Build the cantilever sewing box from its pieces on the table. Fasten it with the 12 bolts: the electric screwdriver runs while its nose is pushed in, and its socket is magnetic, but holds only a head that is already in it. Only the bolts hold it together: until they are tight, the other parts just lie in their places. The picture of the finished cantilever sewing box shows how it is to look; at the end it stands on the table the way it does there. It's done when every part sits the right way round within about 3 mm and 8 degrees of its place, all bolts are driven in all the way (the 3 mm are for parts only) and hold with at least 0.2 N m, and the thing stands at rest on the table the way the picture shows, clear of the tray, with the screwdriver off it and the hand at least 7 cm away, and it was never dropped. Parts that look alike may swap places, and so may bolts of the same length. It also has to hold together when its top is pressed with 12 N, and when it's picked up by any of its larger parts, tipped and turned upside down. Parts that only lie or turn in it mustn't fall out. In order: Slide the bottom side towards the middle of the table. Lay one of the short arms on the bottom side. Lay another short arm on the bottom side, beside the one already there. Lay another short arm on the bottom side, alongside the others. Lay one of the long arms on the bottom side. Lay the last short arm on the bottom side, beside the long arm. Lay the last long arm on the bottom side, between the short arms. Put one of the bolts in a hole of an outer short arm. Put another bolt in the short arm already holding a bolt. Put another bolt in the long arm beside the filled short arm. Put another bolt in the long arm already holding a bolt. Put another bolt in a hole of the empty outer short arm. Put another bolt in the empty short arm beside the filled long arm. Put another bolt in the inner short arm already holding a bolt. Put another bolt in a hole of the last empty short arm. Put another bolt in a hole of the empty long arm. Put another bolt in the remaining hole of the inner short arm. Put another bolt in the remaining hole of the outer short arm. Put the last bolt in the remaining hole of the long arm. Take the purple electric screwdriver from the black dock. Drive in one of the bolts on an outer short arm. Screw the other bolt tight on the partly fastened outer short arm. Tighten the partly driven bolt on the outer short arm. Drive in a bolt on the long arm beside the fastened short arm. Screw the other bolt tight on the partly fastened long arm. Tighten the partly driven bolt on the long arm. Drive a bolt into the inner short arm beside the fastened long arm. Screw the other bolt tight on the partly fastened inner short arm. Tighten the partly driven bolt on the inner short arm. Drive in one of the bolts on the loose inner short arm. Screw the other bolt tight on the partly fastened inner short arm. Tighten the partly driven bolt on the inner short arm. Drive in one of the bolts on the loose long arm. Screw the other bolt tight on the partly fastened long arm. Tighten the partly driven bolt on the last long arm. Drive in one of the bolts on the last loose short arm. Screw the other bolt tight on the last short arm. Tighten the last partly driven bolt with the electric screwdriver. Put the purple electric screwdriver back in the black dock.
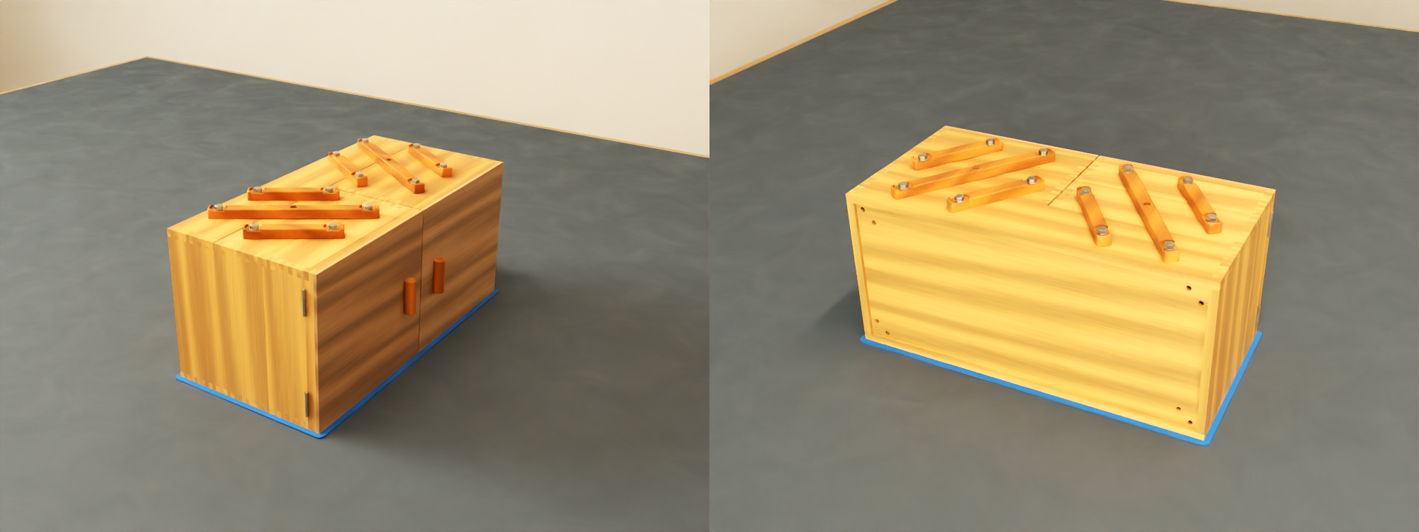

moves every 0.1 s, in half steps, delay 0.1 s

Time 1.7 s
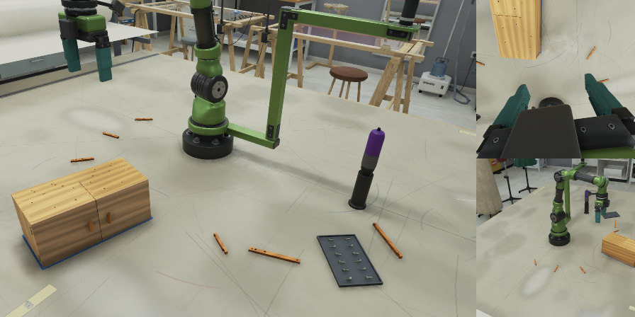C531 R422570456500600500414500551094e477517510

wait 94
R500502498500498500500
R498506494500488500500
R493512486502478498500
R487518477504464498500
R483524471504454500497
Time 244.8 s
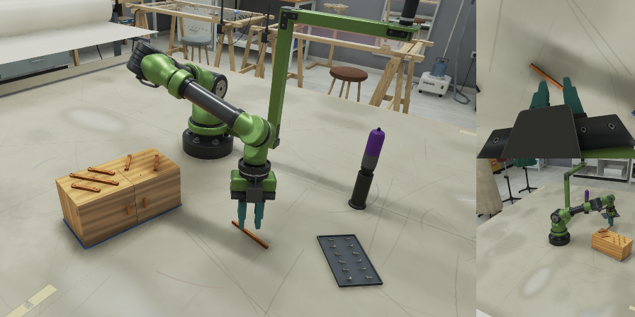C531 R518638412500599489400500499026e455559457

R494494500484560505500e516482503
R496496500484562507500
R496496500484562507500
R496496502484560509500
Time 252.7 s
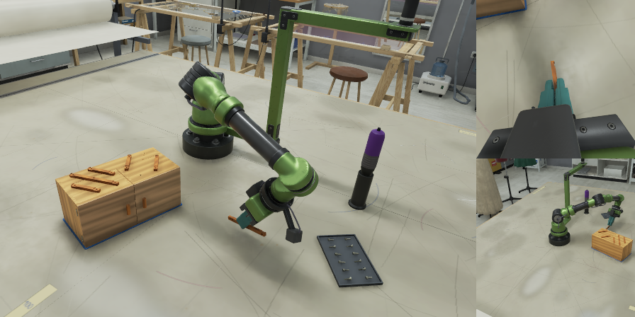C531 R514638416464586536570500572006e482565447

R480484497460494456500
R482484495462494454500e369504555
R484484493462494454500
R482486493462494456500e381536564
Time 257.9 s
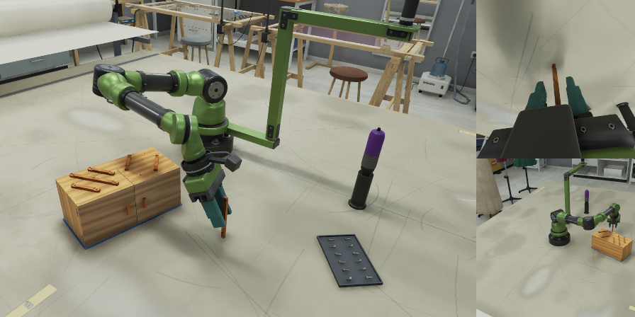C531 R503634412537593491523500597035e426578473

R502496500504460542500
R502498498500460542500
R502500500498460544500
R504502500494460544500
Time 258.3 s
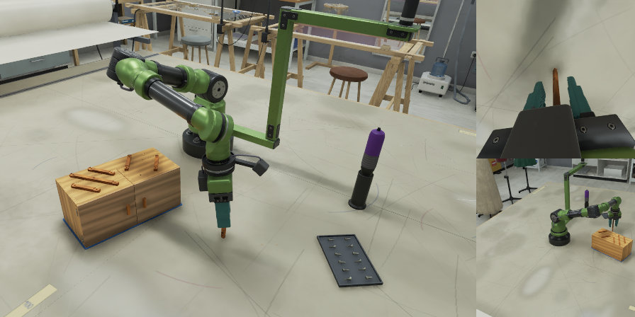C531 R504634411508600500493500600039e441565464

R504502500490462543500e567460481
R504504502488462543497
R502504504486462543500
R502504504482462541496
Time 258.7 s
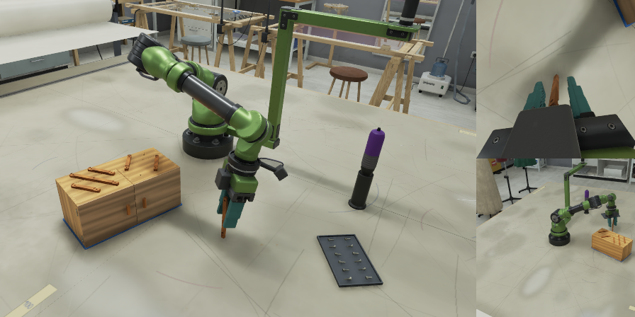C531 R505634412476597491465500594039e455556459

R502506502480462539500e552474495
R502508502476464537500
R502508504474464537496
R502508504472464535500
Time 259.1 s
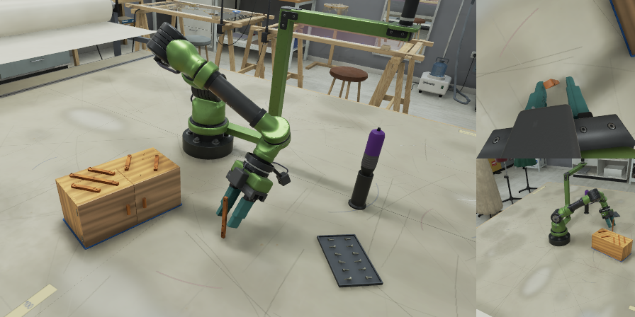C531 R505636412456583466440501580031e467550458

R502510504470464532496
R502510502471468525500
R502508502477476519497e534504492
R502506500485484513500
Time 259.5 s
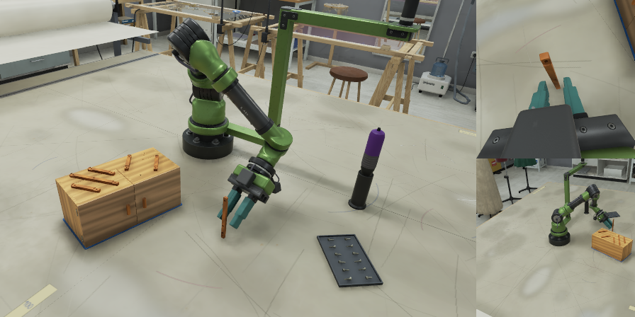C531 R505638413451563439422501563024e478547458

hold
hold
R500500500500500500500
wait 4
R500500500500500500495
R498500500
R496500498
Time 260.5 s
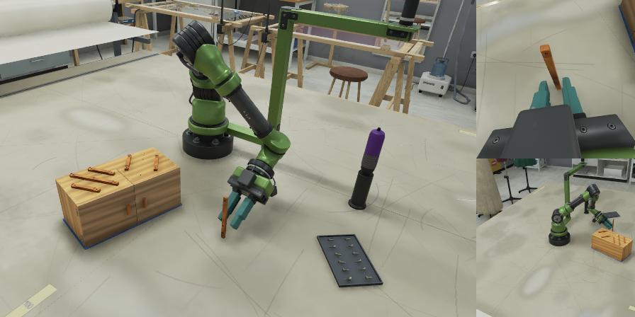C531 R505638413452557434419500559024e481548457

hold
hold
R498500500500500500497
R498500500500500500495
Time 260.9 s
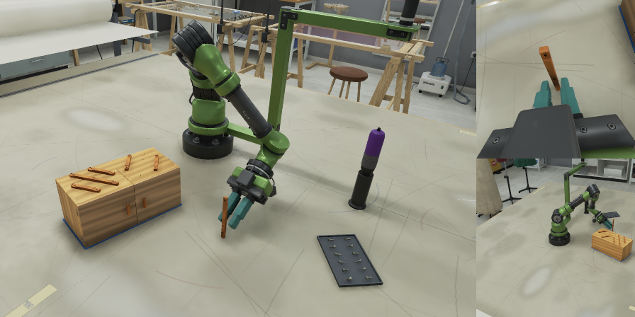C531 R505638413452557434419500559016e481548457

R500500500500500500495
R500500500500500500495
R500500500500500500497
R500500500500500500497
